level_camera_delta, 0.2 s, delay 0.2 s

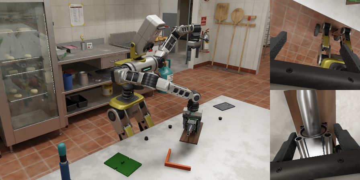R 342 734 1283, 0 100 0, -95 0 31, 74. L 417 389 1680, 0 100 0, -64 0 -77, 110. Base. Camera 798, 0 35 94, 100 1 0

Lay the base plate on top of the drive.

R500459499500502500500 B500500500
